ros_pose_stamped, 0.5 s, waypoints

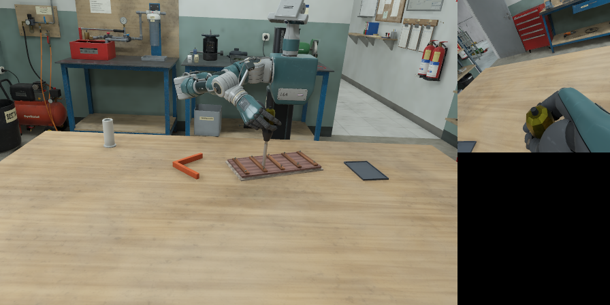R 607 -128 187, -3 83 -56, 100 0 -5, 0, tips 15 39 121, 23 51 124, 2 51 124, -9 44 55, -22 42 51. Base. Camera 1684 -306 527, -92 2 -38, 1 100 4
pose: {position: {x: 0.6067, y: -0.1279, z: 0.1866}, orientation: {x: -0.633, y: -0.617, z: -0.316, w: 0.345}}
gripper: {position: 0.0000}
thumb: {thumb_x: 0.0145, thumb_y: 0.0394, thumb_z: 0.1214}
index: {index_x: 0.0229, index_y: 0.0514, index_z: 0.1243}
middle: {middle_x: 0.0024, middle_y: 0.0506, middle_z: 0.1238}
ring: {ring_x: -0.0094, ring_y: 0.0437, ring_z: 0.0550}
little: {little_x: -0.0219, little_y: 0.0420, little_z: 0.0510}
base: {forward: 0.0000, left: 0.0000, turn_left: 0.000}

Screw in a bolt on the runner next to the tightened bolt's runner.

pose: {position: {x: 0.6067, y: -0.1282, z: 0.1873}, orientation: {x: -0.633, y: -0.617, z: -0.316, w: 0.344}}
thumb: {thumb_x: 0.0135, thumb_y: 0.0693, thumb_z: 0.1065}
index: {index_x: 0.0185, index_y: 0.0327, index_z: 0.1152}
middle: {middle_x: 0.0045, middle_y: 0.0373, middle_z: 0.1159}
ring: {ring_x: -0.0100, ring_y: 0.0424, ring_z: 0.0566}
little: {little_x: -0.0212, little_y: 0.0413, little_z: 0.0513}
